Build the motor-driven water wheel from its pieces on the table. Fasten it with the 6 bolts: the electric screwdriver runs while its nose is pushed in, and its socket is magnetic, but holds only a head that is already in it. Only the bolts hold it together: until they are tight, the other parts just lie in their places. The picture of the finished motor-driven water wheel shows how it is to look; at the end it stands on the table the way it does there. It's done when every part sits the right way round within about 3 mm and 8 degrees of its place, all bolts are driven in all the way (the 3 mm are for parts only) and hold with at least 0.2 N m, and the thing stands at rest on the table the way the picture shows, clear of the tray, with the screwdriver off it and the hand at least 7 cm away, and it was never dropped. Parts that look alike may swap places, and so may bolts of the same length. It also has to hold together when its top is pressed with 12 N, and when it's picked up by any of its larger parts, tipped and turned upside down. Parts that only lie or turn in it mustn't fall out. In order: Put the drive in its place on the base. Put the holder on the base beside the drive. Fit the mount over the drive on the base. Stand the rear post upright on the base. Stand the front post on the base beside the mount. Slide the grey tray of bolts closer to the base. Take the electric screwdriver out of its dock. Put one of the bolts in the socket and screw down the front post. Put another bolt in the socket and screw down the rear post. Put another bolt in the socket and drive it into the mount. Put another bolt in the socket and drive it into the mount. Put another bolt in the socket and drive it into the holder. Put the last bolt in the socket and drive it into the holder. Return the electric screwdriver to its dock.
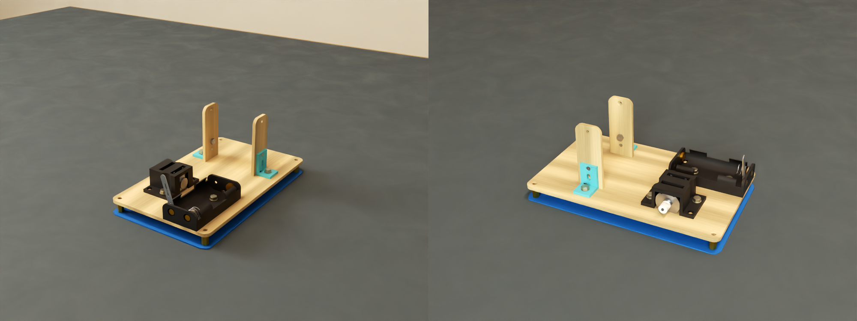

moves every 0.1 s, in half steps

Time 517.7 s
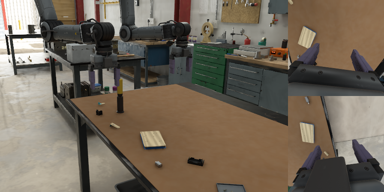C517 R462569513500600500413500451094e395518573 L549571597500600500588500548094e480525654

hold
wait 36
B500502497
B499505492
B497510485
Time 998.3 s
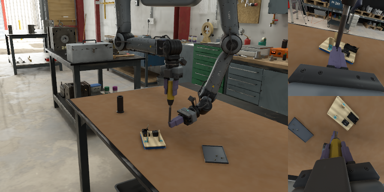C517 R533588552499600500417500556032e476534621 L533627552416527454452501588002e608532584

R497502499499502498500
R497500499499512498500
R497500497500528500500
R499502496500538500500
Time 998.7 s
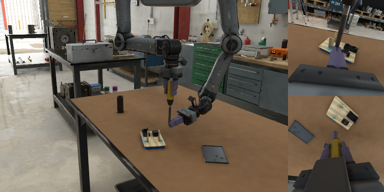C517 R533588552500600500423500564032e476534621 L533627552416527454452501588001e608532584

R501502497500542500500
R502500499500544500500
R500500500500546500500
R499500503498544501500
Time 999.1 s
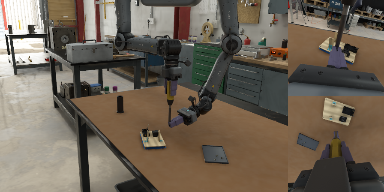C517 R533588552500600500448500586032e476534620 L533627552416527454452501588001e608532584

R498502501498544501500
R497502499500544500500
R499500496500544500500
R499500498498544501500
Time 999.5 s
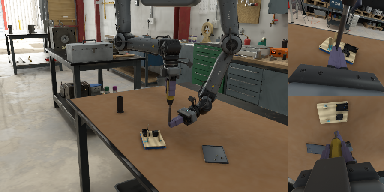C517 R532588552500600500480500598032e476534619 L533627552416527454452501588002e608532584

R501500497498544501500
R501500497500544500500
R502500499498544501500
R503500501498544501500
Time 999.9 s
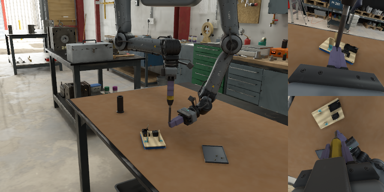C517 R533588552500600500514500599032e476533616 L533627552416527453452501588001e608532584

R500500500500544500500
R500500500500544500500
R500500500498544501500
R500500500498544501500
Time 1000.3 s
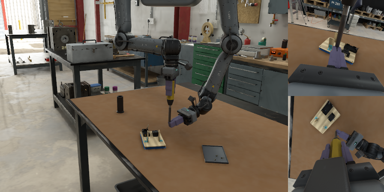C517 R533588552500600500547500588032e476533614 L533627552416527454452501588001e608532584

R499502498500544500500
R499502498500532500500
hold
R499500498498500501500
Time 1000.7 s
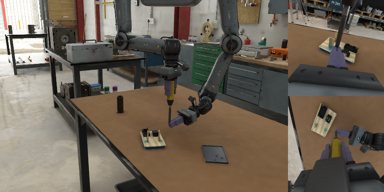C517 R533588552500600501566500575032e477533613 L533627552416527454452501588001e608532584

hold
hold
R500500500
hold
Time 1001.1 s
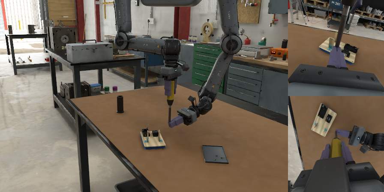C517 R533588552500600501565500576032e477533613 L533627552416527453452501588001e608532584

hold
hold
hold
hold
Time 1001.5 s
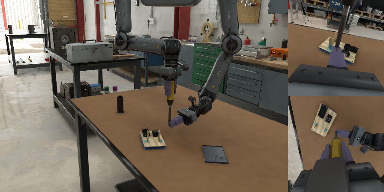C517 R533588552500600500565500576032e477533613 L533627552416527453452501588001e608532584

hold
R500498500
R500496500
R503496501
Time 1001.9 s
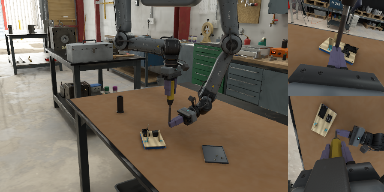C517 R533588552500600500565500576032e476533612 L533626552416527453452501588001e608532584

hold
hold
hold
hold
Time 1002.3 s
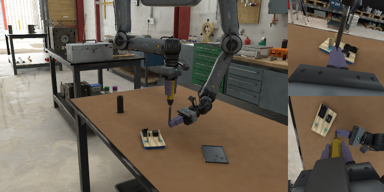C517 R533588552500600500565500576032e476533612 L533626552416527453452501588002e608532584

hold
hold
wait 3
R500496500
hold
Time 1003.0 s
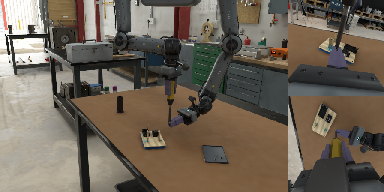C517 R533588553499600500565500576032e476533612 L533626552416527453452501588002e608532584

R499496498
hold
hold
hold
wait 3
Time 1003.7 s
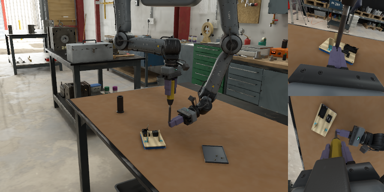C517 R533588552500600500565500576032e476533612 L533626552416527453452501588002e608532584

hold
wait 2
R502496499
hold
R500494500e497502508
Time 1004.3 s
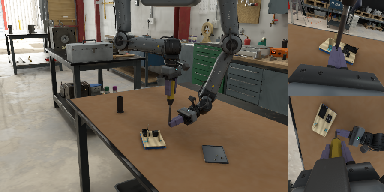C517 R533588552499600500565500576032e476533612 L533626552416527453452501588002e608532584

hold
hold
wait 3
R500498500
hold
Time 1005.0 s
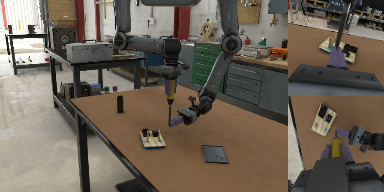C517 R533587552500600500565500576032e476533613 L533626552416527454452501588002e608532584

hold
hold
R500494500
R500488500
R500484500
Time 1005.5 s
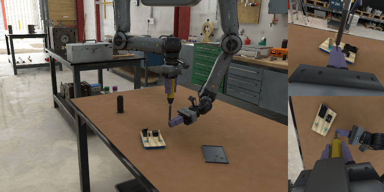C517 R533586553500600500565500576032e475533612 L533626552416527454452501588002e608532584

R500484500
hold
R500496500
hold
hold
hold
hold
R500498500
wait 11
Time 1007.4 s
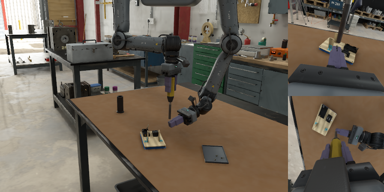C517 R533584553500600500565500576032e474532611 L533626552416527454452501588002e608532584

L501502497502500499500
L508506493509498496500
L518510487519498493500
L532514477534496487500
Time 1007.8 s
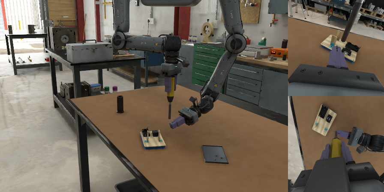C517 R533584553500600500565500576032e474532611 L535628550418535456450493587002e613531581

L542518469545494483500
L552522467553490477500
L554522468556486474500
L557518465556484472500
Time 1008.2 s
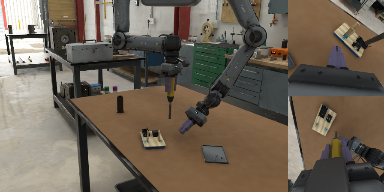C517 R533584553500600500565500576032e474532611 L547633543430564469439470573002e629522567

L559516464555482470500
L559514463554478467500
L557512463551474465500
L557508465548472462500
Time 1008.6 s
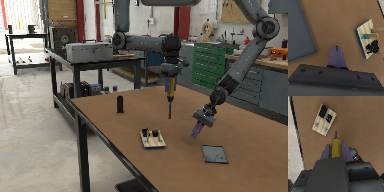C517 R533584553500600500565500576032e474532611 L560636535453588489419463547002e636514555

L560504466545470461500
L560500466540470459500
L558500467537470458500
L554502467533470457500
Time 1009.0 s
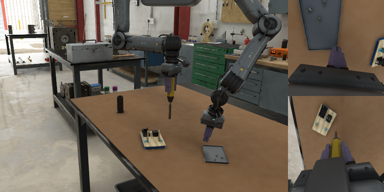C517 R533584553500600500565500576032e474532611 L573636528483598509403482517002e633512546

L546506469528472461500
L533516479519480471500
L520524490513488482500
L506530498505494492500
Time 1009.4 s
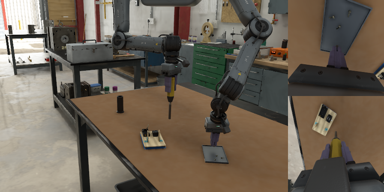C517 R533584553500600500565500576032e474532611 L580640524500598521400499503002e621515540

L499530498501498497500
L498524501
L500514500
L500508500
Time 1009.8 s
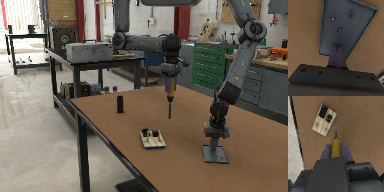C517 R533584553500600500565500576032e474532611 L580644524500598521400500502002e616518540

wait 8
L500502500500500500514
L500502500500500500511
hold
hold
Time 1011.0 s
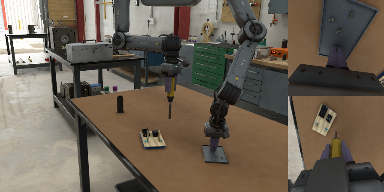C517 R533584553500600500565500576032e474532611 L580645523500598521400499502011e615518540

hold
L503500501
hold
L500498500
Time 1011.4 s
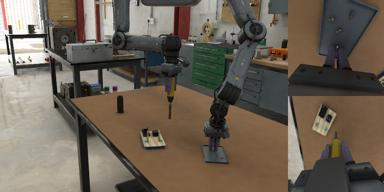C517 R533584553500600500565500576032e474532611 L580645524500598521400499502013e615518540

L500492500
L500488500
L502484499
L499486498
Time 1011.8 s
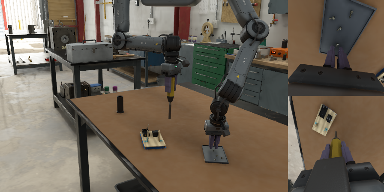C517 R533584553500600500565500576032e474532611 L580642524500598521400499502013e618517540

L499488498
hold
hold
hold
hold
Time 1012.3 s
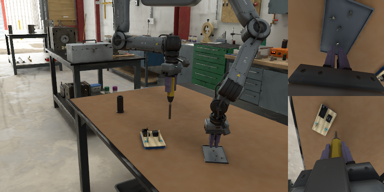C517 R533584553500600500565500576032e474532611 L580641524500598521400499502013e619516540

hold
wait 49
L500500500498500501497
L500500500494502500500
L501500502489504500506
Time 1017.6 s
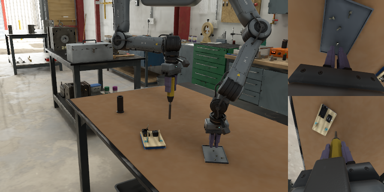C517 R533584553500600500565500576032e474532611 L580641523500598518400499504013e620516541

L499502503485506501500
L501504504485506501500
L501504502487504501500
L499504503491504499500
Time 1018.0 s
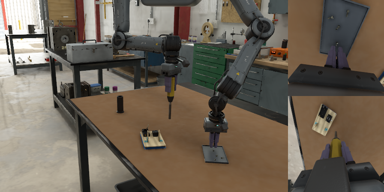C517 R533584553500600500565500576032e474532611 L580641524500600508400500507009e625515543

L501502502
hold
hold
hold
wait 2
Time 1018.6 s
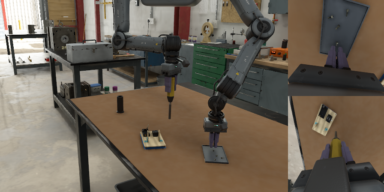C517 R533584553500600500565500576032e474532611 L580641524501600507400500508009e625515543

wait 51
L500502500
L499506498
L499510498501498502500
L499512498
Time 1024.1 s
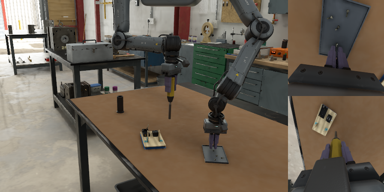C517 R533584553500600500565500576032e474532611 L580643524500600507400499507009e624516543

L500512500500498500500
L497510499
L499508498
L500504500
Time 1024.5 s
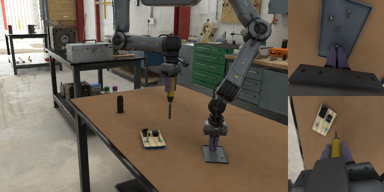C517 R533584553500600500565500576032e474532611 L580645524500600507400499507009e622517544

hold
hold
L500502500500500500491
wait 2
L500502500
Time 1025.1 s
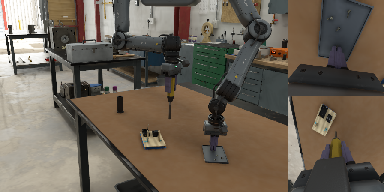C517 R533584553500600500565500576032e474532611 L580645524500600507400500507002e622517544

hold
hold
hold
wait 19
R500498500500498500500 L501496502
